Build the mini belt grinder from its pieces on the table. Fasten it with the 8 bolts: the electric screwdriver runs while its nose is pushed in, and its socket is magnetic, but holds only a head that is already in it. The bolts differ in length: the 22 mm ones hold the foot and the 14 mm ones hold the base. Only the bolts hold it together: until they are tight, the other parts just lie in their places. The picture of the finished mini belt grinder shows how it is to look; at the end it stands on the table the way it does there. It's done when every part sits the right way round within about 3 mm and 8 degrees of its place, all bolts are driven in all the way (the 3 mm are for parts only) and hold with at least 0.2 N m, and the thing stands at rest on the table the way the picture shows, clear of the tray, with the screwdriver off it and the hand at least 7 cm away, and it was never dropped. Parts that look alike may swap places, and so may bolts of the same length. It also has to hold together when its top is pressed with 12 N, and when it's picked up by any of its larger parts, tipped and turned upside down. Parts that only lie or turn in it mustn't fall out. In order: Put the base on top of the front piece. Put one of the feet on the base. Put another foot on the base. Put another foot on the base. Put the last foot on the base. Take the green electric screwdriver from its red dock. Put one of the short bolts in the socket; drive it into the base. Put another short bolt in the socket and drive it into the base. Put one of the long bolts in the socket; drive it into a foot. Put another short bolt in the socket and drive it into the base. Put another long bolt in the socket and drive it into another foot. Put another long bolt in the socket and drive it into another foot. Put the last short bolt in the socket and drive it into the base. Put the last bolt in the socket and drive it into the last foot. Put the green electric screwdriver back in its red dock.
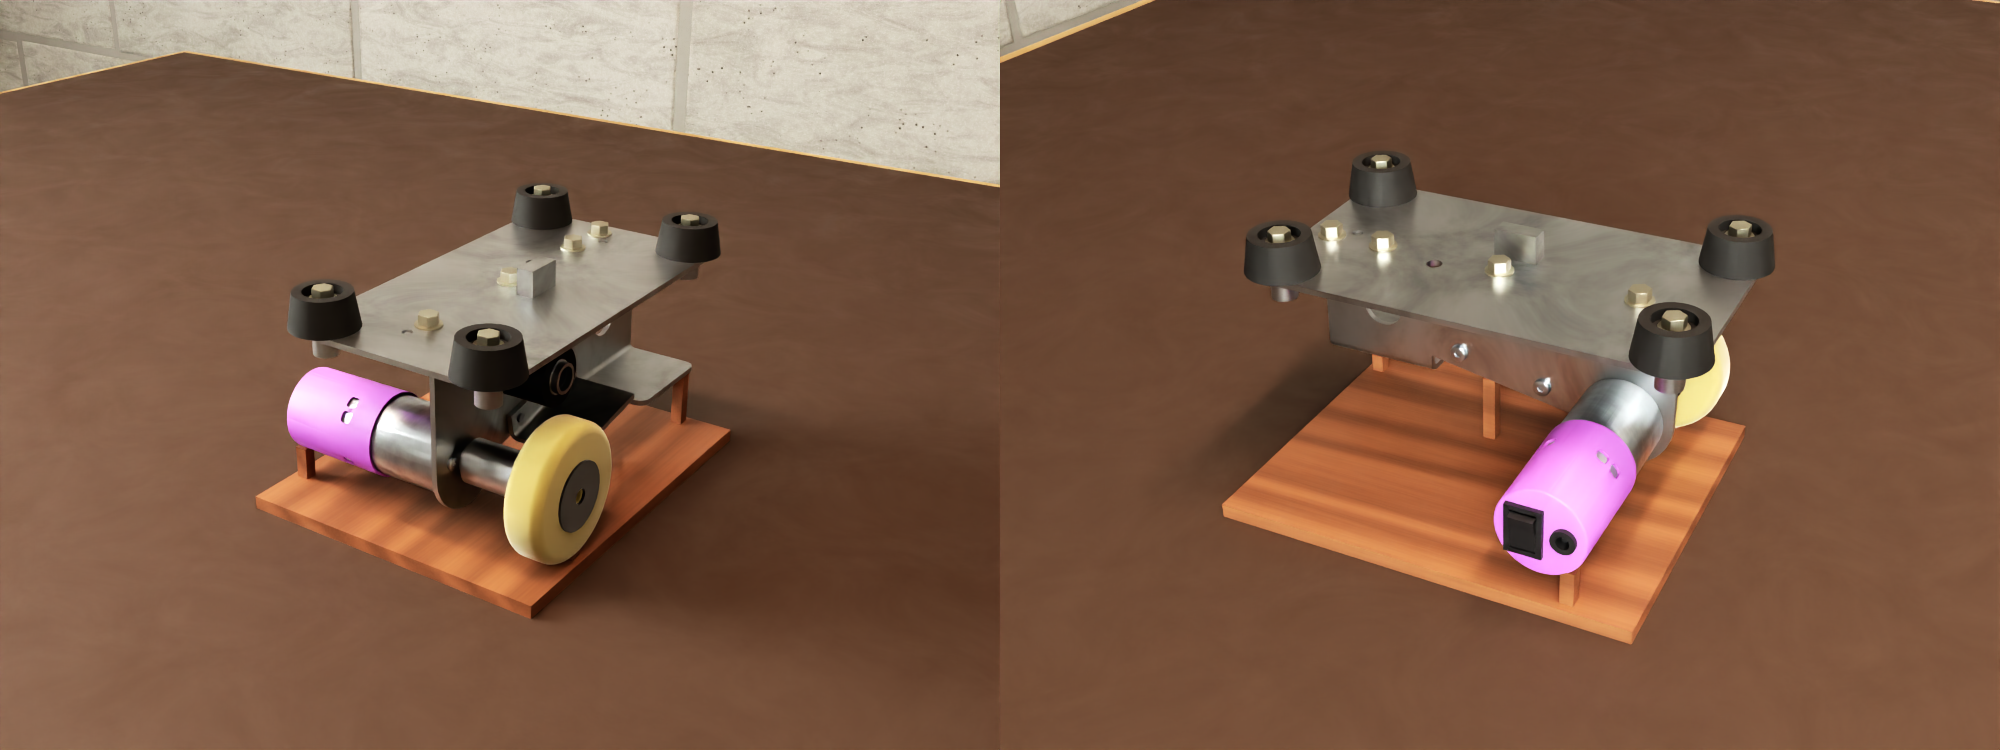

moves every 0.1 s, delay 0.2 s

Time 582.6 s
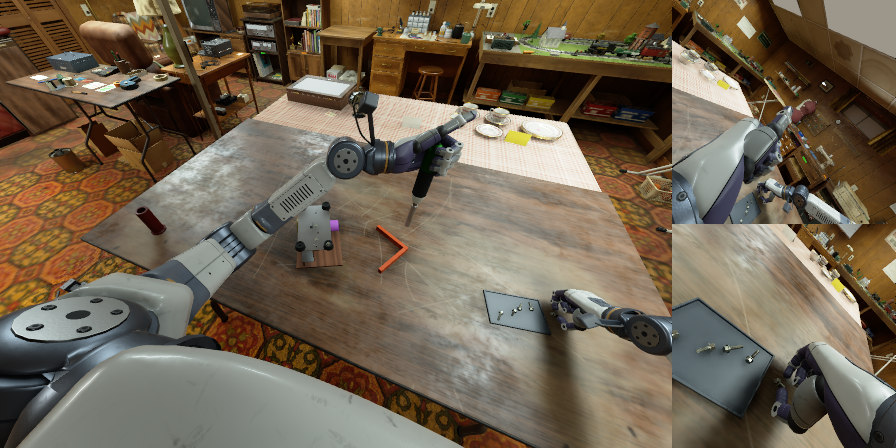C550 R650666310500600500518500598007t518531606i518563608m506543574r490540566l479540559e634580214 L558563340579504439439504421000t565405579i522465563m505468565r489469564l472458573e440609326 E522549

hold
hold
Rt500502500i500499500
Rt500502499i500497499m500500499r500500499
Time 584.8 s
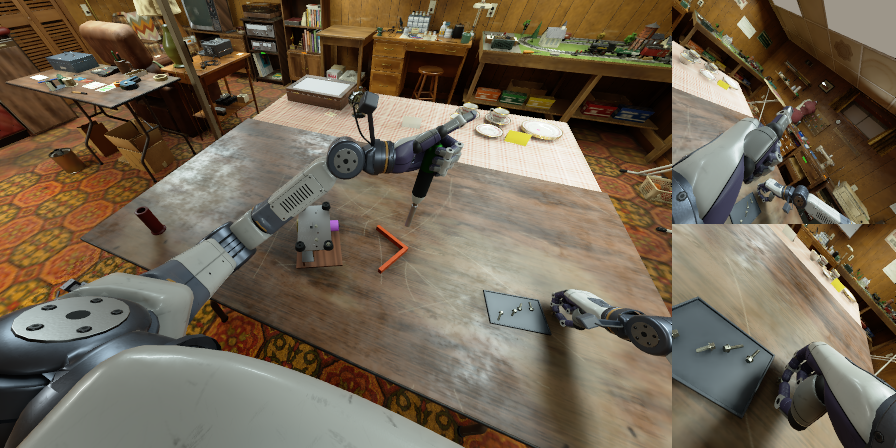C550 R650665310501600500518500598000t518540605i519555607m506545563r490543556l478542551e634580214 L558563340579504439439504421000t565405579i522465563m505468565r489469564l472458573e440609326 E522549

Ri501495497
hold
hold
hold
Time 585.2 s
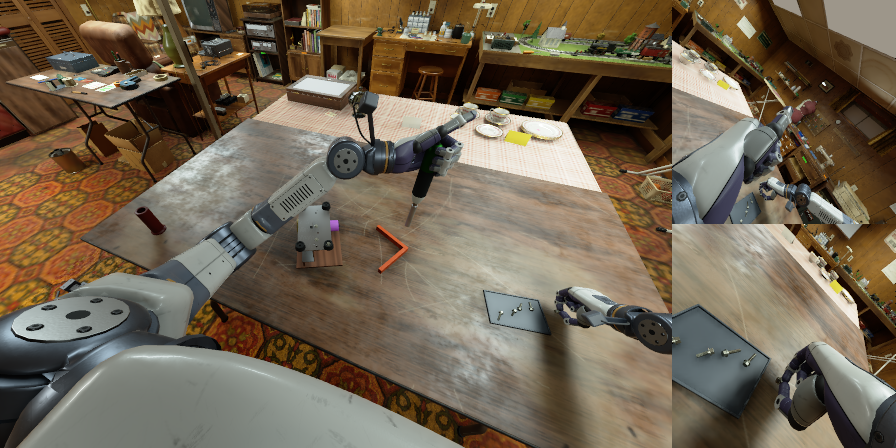C550 R650662310501600500518500598000t518540605i519554607m506545562r490543556l478542551e635578213 L558563340579504439439504421000t565405579i522465563m505468565r489469564l472458573e440609326 E522549

R500498499t501507497i502493496m500500501
R500494500t501510495i502490494
R500492500t501511494i502490493
Ri501489493
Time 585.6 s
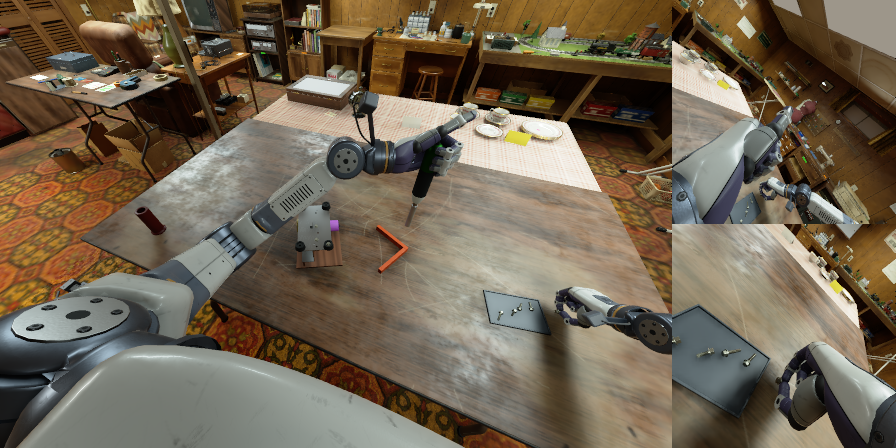C550 R650662310500600500517500598000t518540605i520554607m506545563r490543556l478542551e635578212 L558563340579504439439504421000t565405579i522465563m505468565r489469564l472458573e440609326 E522549

Rm500500499
hold
hold
hold
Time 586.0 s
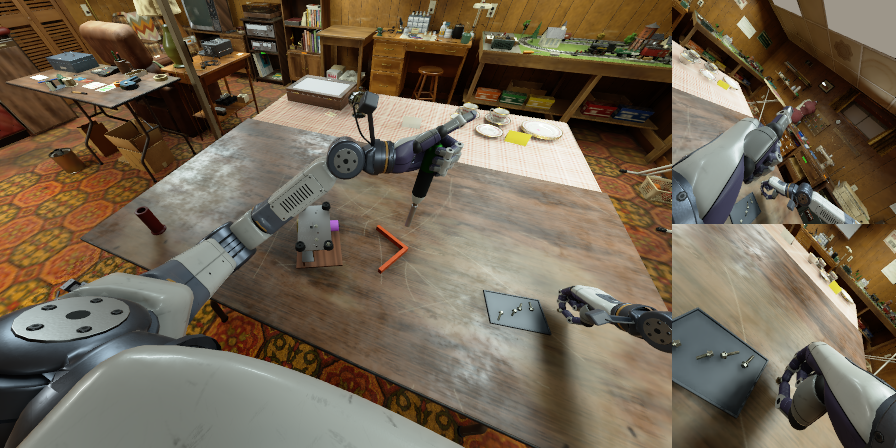C550 R650660310500600500518500598000t517541605i519554607m506545563r490543556l478542551e635577212 L558563340579504439439504421000t565405579i522465563m505468565r489469564l472458573e440609326 E522549

hold
R498498501500500502500
R494495503501499505500
R489491504502499509500
R484487505502499513500
R480484507502498516500
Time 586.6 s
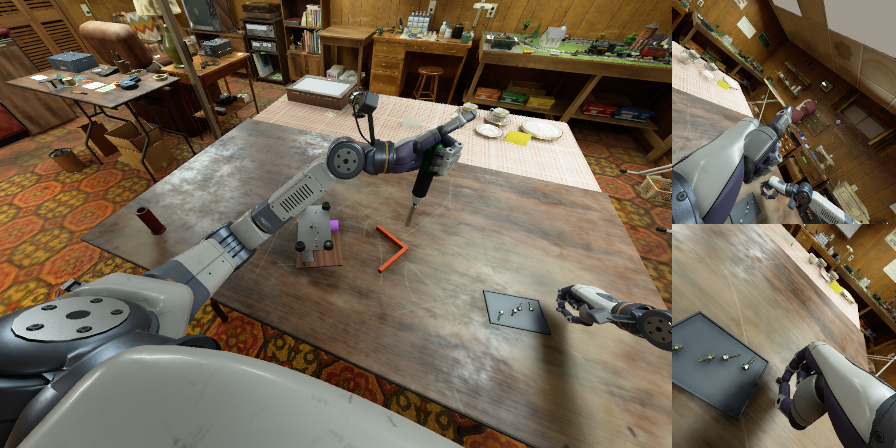C550 R649659310497600500517500599000t517541605i519554607m506545562r490543556l478542551e635577212 L558563340579504439439504421000t565405579i522465563m505468565r489469564l472458573e440609326 E522549

R475482510503498518500
R471482512503498520500
R469482512503498520500
R467482513502497520500
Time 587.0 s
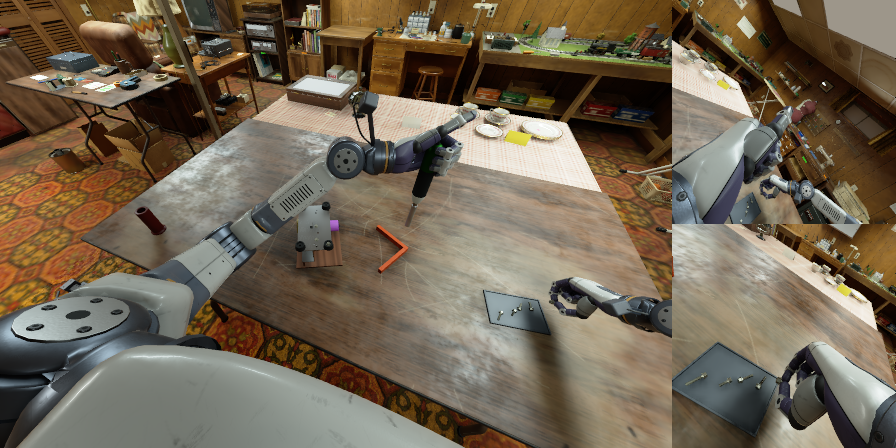C550 R640653314476597504515500599000t517541605i519554607m506545562r490543556l478542551e635577212 L558563340579504439439504421000t565405579i522465563m505468565r489469564l472458573e440609326 E522549

R466483514502497520500e498507510
R465485514502498520500
R464485514502498520500
R461484515502498520500 L500500500
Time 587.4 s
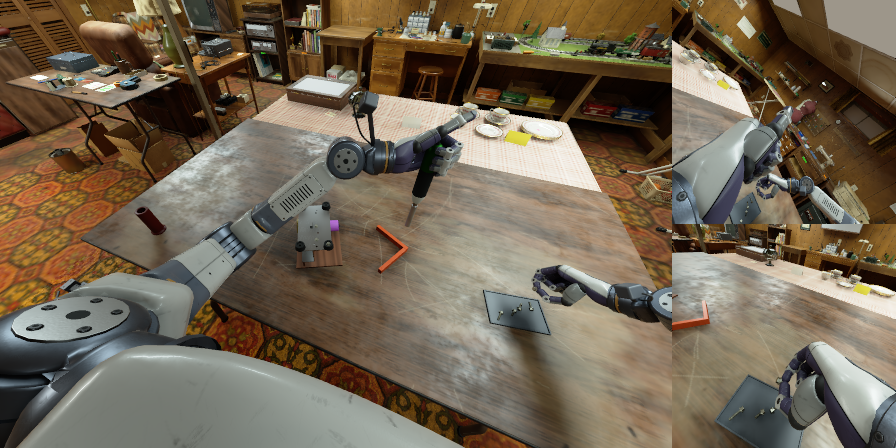C550 R625645319450587505511500599000t517541605i519554607m506545562r490543556l478542551e634580215 L558563340579504439439504421000t565405579i522465563m505468565r489469564l472458573e440609326 E522549

R459483516502498521500
R458483516502498520500
R457484517501498520500e494514515
R456485517501498520500
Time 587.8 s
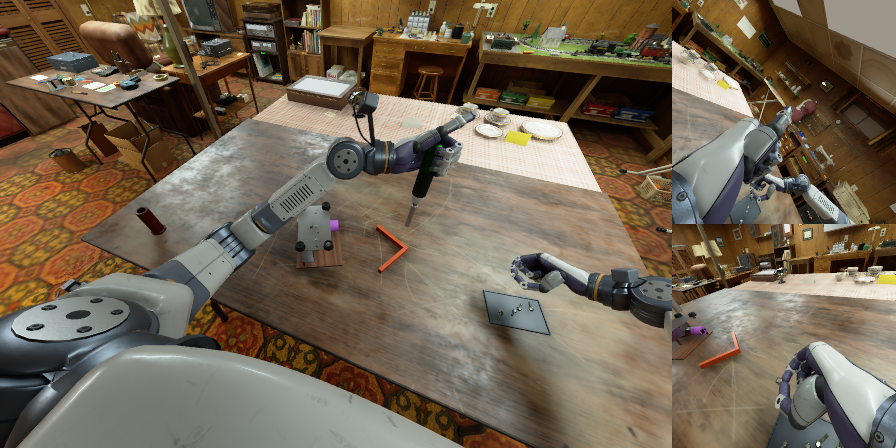C550 R609638326428569506509500600000t517541605i519554607m506545562r490543556l478542551e632586220 L558563340579504439439504421000t565405579i522465563m505468565r489469564l472458573e440609326 E522549

R457486517501498520500
R457489516501498520500
R456490516501498519500
R455492516501498519500t502510495e479530516
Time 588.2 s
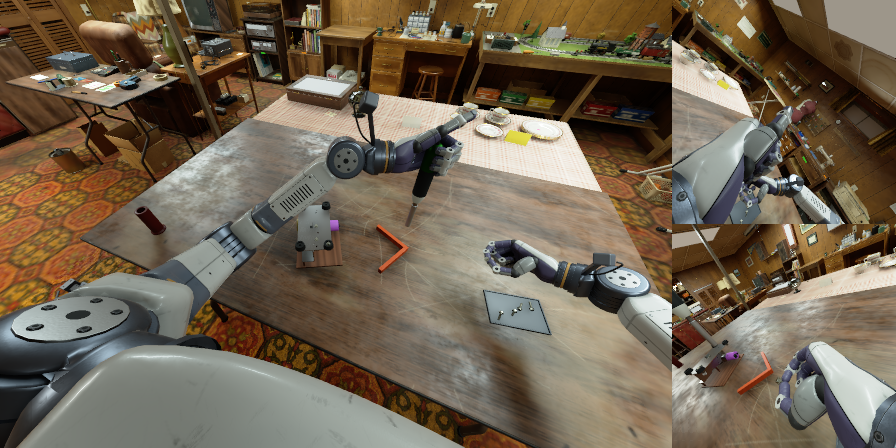C550 R590631332411546505505500600000t517541605i519554607m506545562r490543556l478542551e629592226 L558563340579504439439504421000t565405579i522465563m505468565r489469564l472458573e440609326 E522549

R455492516501498519500e473536516
R455494516500499519500
R455496516500499518500e465536516
R457497516500500517500
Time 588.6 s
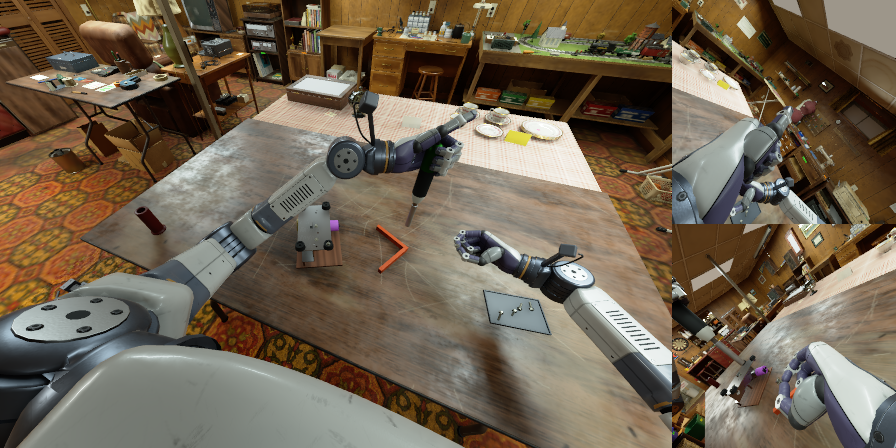C550 R572626339402520502502500600000t517541605i519554607m506545562r490543556l478542551e621604233 L558563340579504439439504421000t565405579i522465563m505468565r489469564l472458573e440609326 E522549

R459499514500500516500e462531514
R465500513500500513500
R470501511500500511500
R476501509501500509500
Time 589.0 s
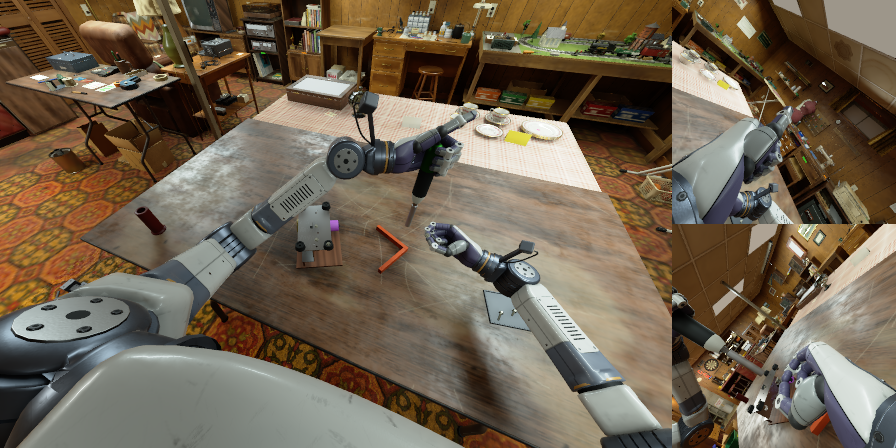C550 R554624346400496501501500600000t518541605i519554607m506545562r490543556l478542551e607618240 L558563340579504439439504421000t565405579i522465563m505468565r489469564l472458573e440609326 E522549

R481501506500500507500
R487500504500500505500
hold
hold
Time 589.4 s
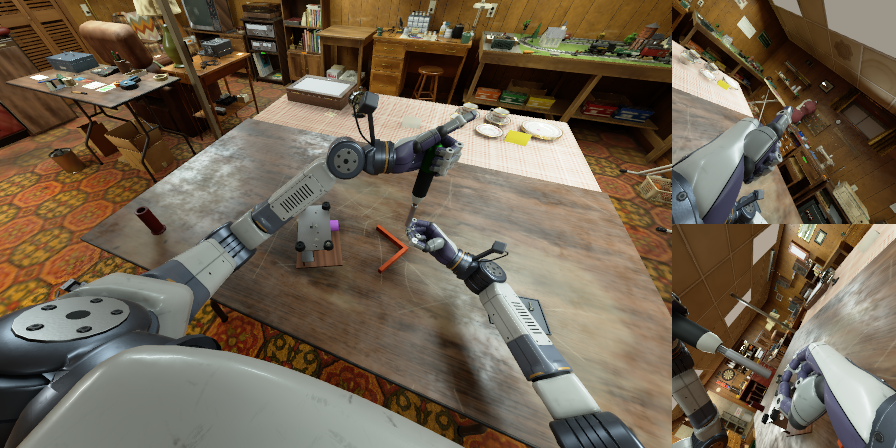C550 R544624350402482501501500600000t518541605i519554607m506545562r490543556l478542551e596624244 L558563340579504439439504421000t565405579i522465563m505468565r489469564l472458573e440609326 E522549

hold
R500500500
hold
hold
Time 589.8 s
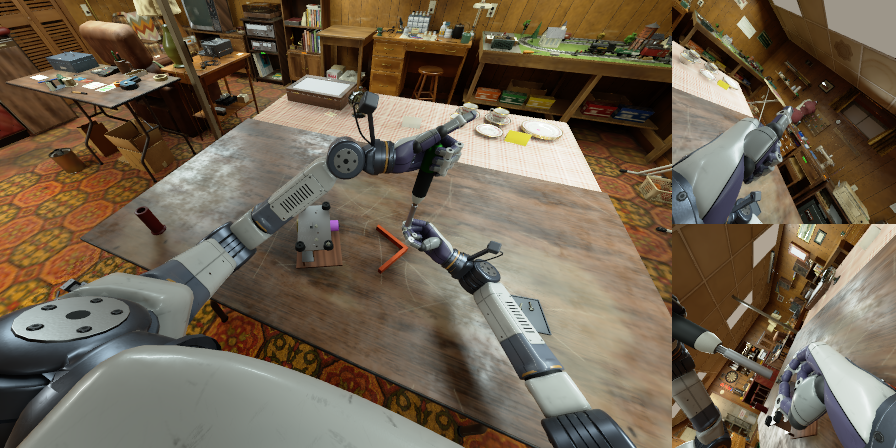C550 R542624350402480501501500600000t518541605i519554607m506545562r490543556l478542551e595625245 L558563340579504439439504421000t565405579i522465563m505468565r489469564l472458573e440609326 E522549

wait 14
Ri502489492
hold
hold
Ri501488492
hold
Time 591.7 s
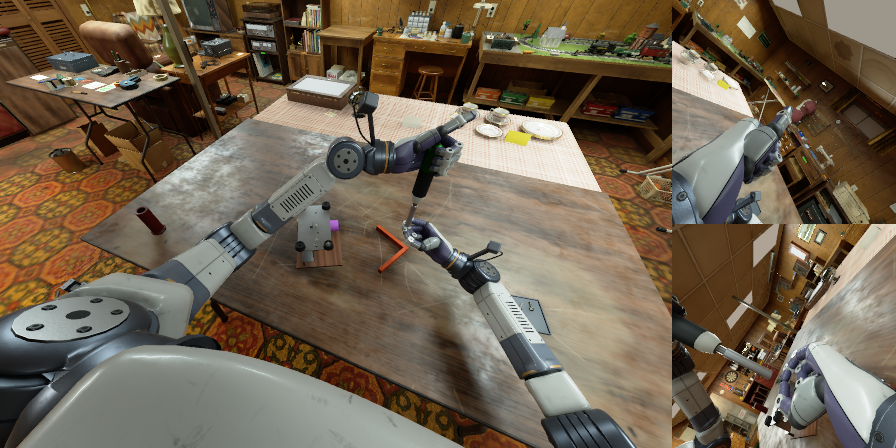C550 R542624350402480501501500600000t518541605i521554608m506545562r490543556l478542551e595624245 L558563340579504439439504421000t565405579i522465563m505468565r489469564l472458573e440609326 E522549

hold
hold
hold
hold
